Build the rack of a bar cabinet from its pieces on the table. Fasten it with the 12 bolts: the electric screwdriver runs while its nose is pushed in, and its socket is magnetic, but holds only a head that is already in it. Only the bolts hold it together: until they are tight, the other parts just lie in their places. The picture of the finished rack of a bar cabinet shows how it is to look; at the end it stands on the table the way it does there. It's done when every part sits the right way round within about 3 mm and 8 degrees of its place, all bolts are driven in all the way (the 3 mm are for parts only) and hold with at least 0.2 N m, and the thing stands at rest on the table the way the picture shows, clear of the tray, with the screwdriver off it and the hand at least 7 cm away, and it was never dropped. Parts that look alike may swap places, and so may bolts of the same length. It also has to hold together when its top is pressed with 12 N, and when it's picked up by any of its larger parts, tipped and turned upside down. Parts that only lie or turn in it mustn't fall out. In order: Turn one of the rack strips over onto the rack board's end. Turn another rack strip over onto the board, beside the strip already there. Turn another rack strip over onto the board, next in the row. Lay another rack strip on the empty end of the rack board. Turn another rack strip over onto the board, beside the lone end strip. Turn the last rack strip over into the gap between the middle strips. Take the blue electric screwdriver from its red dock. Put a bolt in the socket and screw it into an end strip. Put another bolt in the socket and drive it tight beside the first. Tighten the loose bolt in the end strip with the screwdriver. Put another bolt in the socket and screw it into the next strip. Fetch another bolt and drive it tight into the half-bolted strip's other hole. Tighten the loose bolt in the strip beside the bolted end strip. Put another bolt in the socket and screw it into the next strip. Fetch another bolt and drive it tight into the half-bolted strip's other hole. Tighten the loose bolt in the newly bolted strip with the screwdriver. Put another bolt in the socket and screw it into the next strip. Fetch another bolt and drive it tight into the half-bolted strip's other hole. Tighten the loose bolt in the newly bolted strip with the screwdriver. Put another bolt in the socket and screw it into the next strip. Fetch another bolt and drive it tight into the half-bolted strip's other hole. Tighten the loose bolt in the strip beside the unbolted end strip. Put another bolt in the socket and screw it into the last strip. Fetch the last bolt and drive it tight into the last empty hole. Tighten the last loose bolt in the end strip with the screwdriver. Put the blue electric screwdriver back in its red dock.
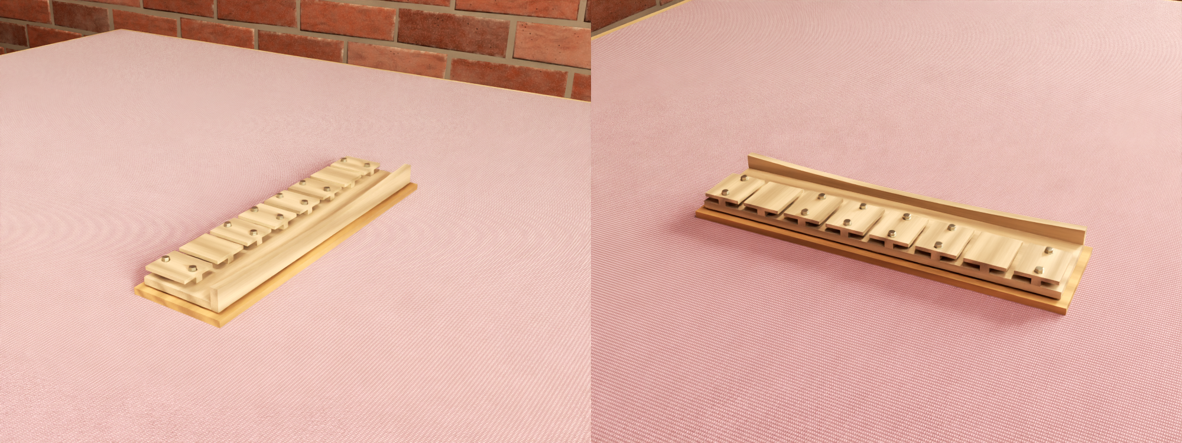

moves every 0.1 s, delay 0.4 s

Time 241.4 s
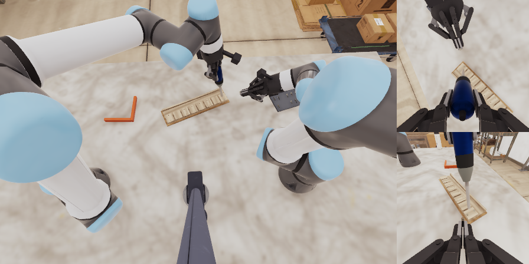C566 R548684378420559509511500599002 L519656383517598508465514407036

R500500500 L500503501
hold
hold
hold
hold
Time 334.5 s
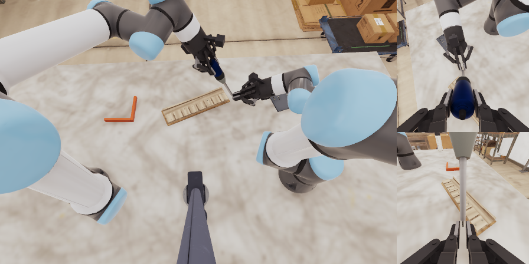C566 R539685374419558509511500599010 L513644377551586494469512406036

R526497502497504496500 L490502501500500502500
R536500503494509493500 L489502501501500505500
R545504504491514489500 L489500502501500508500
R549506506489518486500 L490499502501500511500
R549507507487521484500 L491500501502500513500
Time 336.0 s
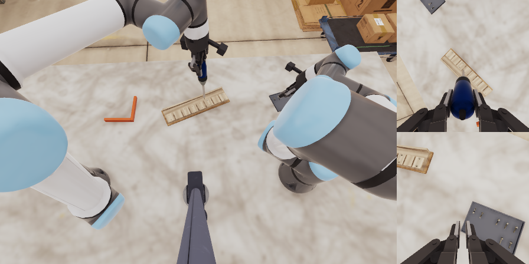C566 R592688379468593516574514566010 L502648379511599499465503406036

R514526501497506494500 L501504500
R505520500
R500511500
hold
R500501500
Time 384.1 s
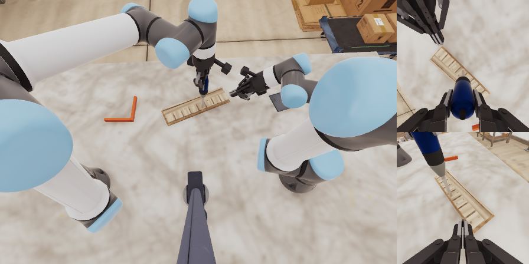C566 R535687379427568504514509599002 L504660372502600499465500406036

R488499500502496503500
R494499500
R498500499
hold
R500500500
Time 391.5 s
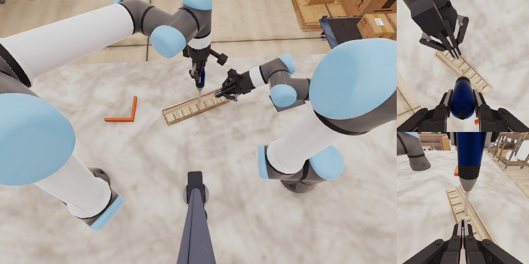C566 R520684376418557495494500600002 L500656378503600499465500406036

hold
R500500500
hold
hold
hold
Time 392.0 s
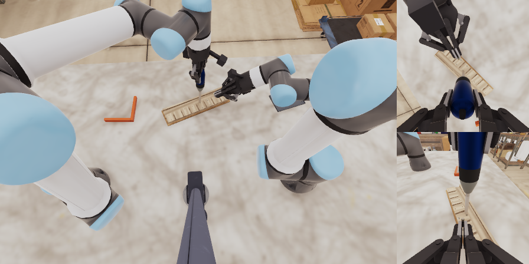C566 R519684376418557495494500600002 L501658378503600499465500406036

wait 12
L500500501
L501502502
L502503502
L501502500
L500501500
L500502500
L500504500
L500506500
L500507500
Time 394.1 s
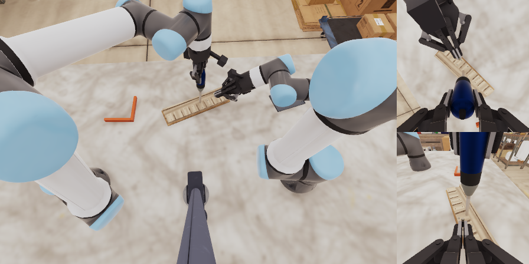C566 R520684377418557495494500600002 L501659379503600499465500406036

hold
hold
hold
L499504500
hold
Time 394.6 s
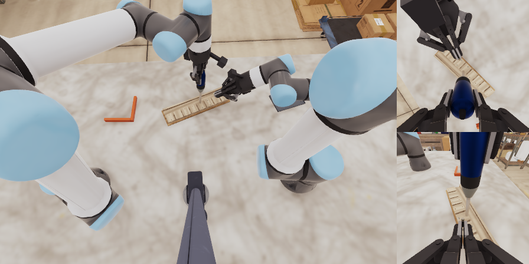C566 R520684377418557495494500600002 L501660379503600499465500406036

hold
hold
hold
hold
hold
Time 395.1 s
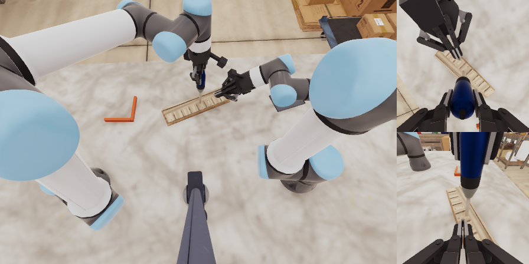C566 R520684377418557495494500600002 L501660379503600499465500406036

L499504500
hold
hold
hold
hold
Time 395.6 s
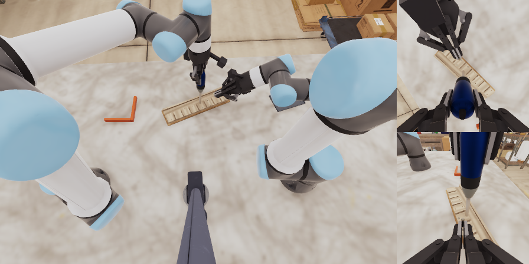C566 R520684377418557495494500600002 L501661379503600499465500406036

L500503500
L500503500
hold
L500504499
hold
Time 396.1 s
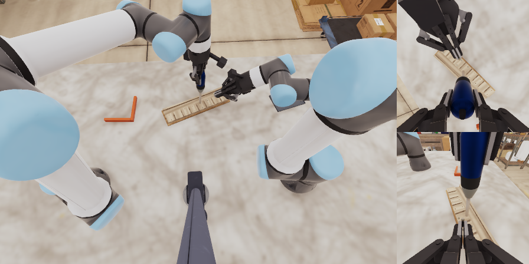C566 R520684377418557495494500600002 L501661379503600499466500406036

L500504500
hold
hold
hold
hold
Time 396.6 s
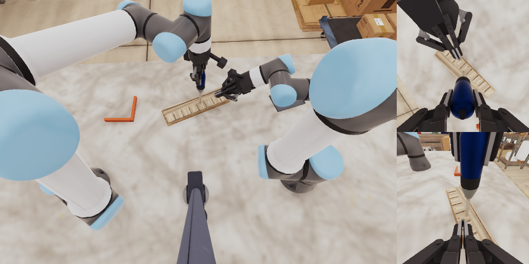C566 R520684377418557495494500600002 L501661379503600499465500406036

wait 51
L497502498501500499500
L494499497502500497500
L489498495503500494500
L485500493504500492500
L483501492504500491500
L483502491504500491500
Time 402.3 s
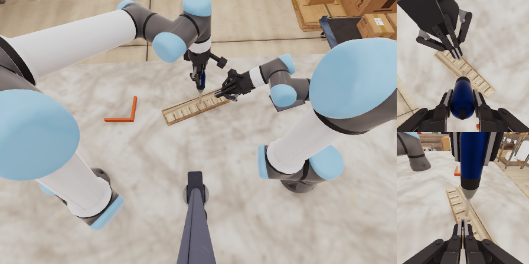C566 R520684377418557495494500600002 L501661379504600500465501406036

L483503491504500491500
L484504492504500491500
L484504493504500491500
L485504493504500491500
L486504494503500492500
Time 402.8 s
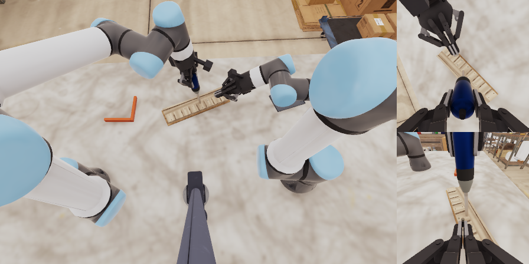C566 R520684377418557495494500600002 L493661375522597508467515407036

L488505495503500493500
L491501497502500495500
L495496498
L497488499
L497480500498501499500
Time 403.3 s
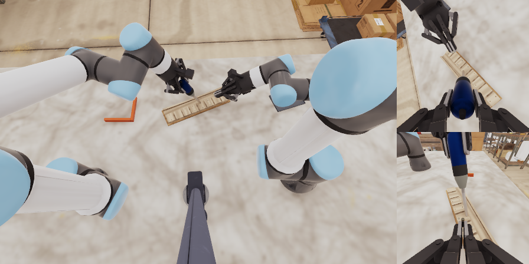C566 R520684377418557495494500600002 L484663371540590516471529409036

L501472503496502497500
L508466507494502496500
L513464509493501496500
L515464509493502495500
L515470507494502496500
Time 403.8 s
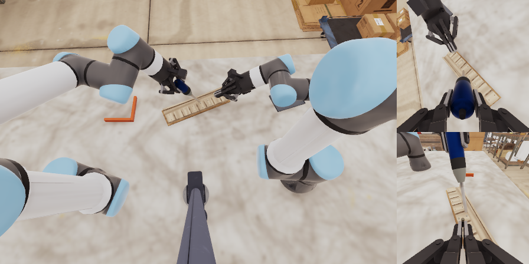C566 R520684377418557495494500600002 L481660370544588517472531409036

L515478504496501497500
L512490502498500498500
L507500502
L503503501
hold
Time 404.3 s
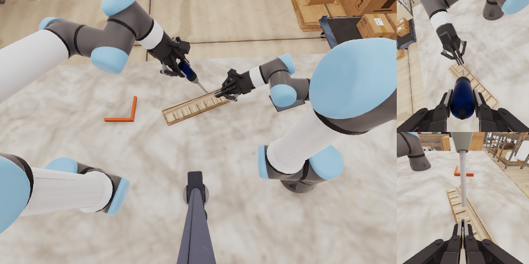C566 R520684377418557495494500600002 L487643374551586506471523407036

hold
hold
hold
hold
hold
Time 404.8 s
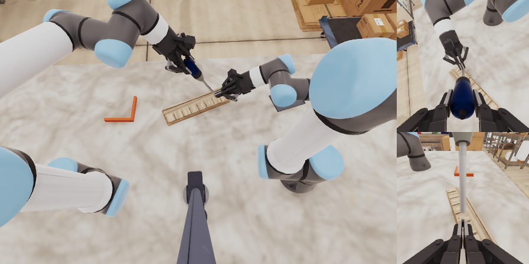C566 R520684377418557495494500600002 L491640375552585503472521406036

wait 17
L500500500
L502504500
L504506499
L503505499
L502502500500500500500
L501502501
L501501500
L502502500
L502503500
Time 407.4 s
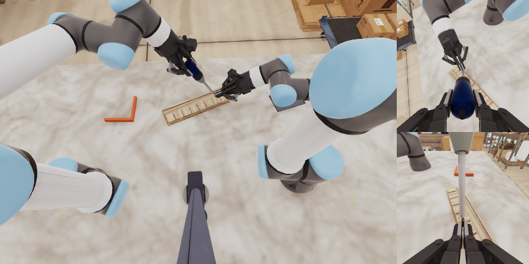C566 R520684377418557495494500600002 L493642375552585503471521406036

L503505500
L503505500
L503504500
L502504500
hold
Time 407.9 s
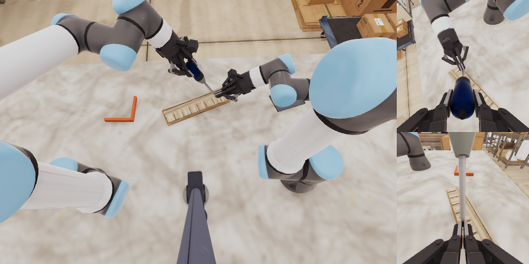C566 R520685376418557495494500600002 L493644375552586503471521406036

L500502500
L499499500
L498497500
hold
R500499500
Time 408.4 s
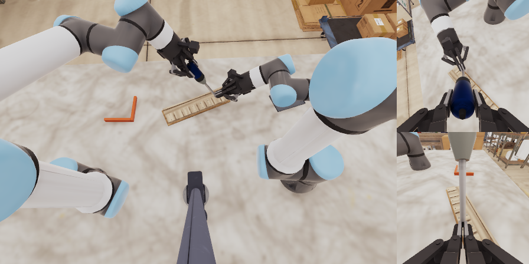C566 R520685376418558495494500600002 L494645375552585503471521406036

hold
hold
hold
hold
hold
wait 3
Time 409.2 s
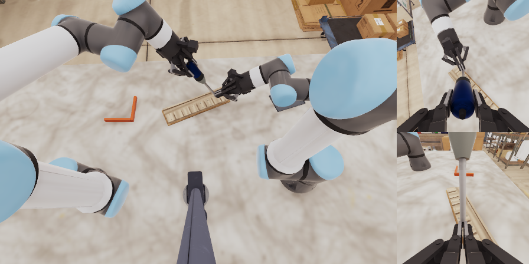C566 R520684377418557495494500600002 L494644375552585503472521406036

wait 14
R500500500500500500514
R500500500500500500504
hold
R503499500
R505497500
R507495500 L498499500
R510494500 L495500500
R520495502499502498500 L493501499500500501500
R531498505497505496500 L492502499500500503500
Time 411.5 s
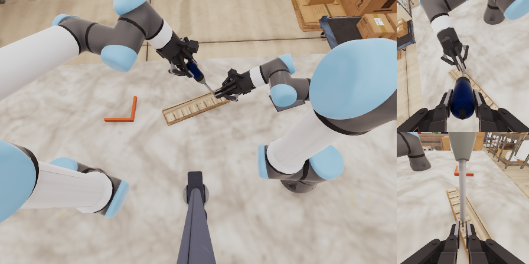C566 R520684376418557495494500600010 L494644375552586503471520406036

R541502507494510493500 L494501499500500507500
R548505508492515489500 L496501499499500512500
R552506509491519486500 L500501500499500516500
R552506509490521484500 L502503501499500518500
R551506510489522483500 L503505500499500519500
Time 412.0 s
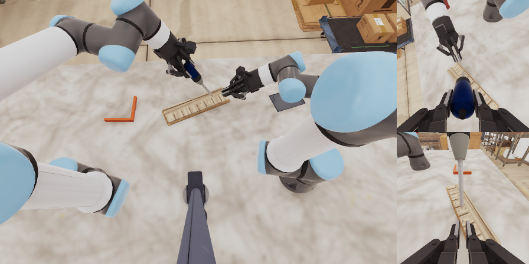C566 R530682378419559497498502600010 L491645375550587503471520406036

R552507510488524483500 L504508500499500518500
R551507510488524483500 L505511500499500514500
R550507509488524482500 L504514500499500511500
R551507510489524482500 L502514500
R552508510489523483500 L501511500500500502500
